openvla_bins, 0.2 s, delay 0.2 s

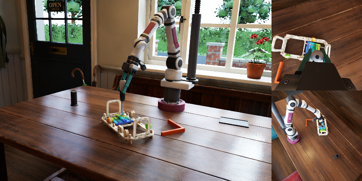R -72 -3 1188, -38 93 -1, -56 -22 80, 35. Camera 471, 3 -97 -24

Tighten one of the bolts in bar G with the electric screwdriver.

129 129 129 126 130 127 79
